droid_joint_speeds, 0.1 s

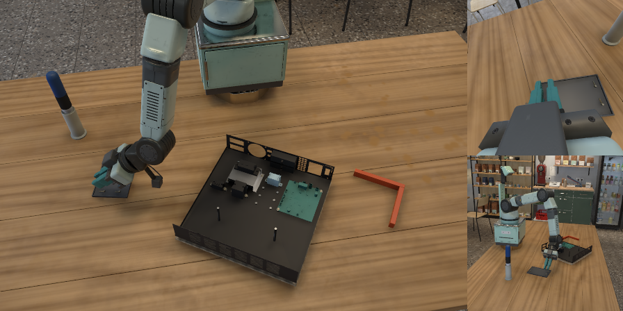R joints 24 65 -7 100 90 -42 -22, 375 -428 58, -16 -75 -64, -98 19 1, 12. Camera 1050 -164 892, -64 8 -76, 15 99 -2

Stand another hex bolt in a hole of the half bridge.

[0.00, 0.02, -0.01, 0.00, -0.02, 0.01, 0.02, 0.87]
